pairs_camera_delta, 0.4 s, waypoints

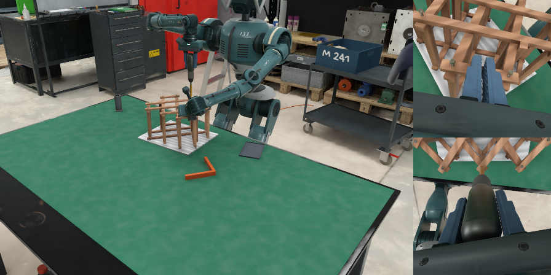R -78 -356 1781, 0 90 45, -93 -16 32, 34. L -90 -108 1645, -25 10 96, 96 -11 26, 4. Base. Camera 821, 1 -90 -44

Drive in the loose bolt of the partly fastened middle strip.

R: position x=+0 y=+5 z=+1 rotation rx=-0.1 ry=-0.2 rz=+0.3 grip=-34 | L: position x=+1 y=+5 z=+2 rotation rx=-0.5 ry=+0.4 rz=-0.7 grip=+3 | base forward=+0 left=+0 turn_left=+0.0
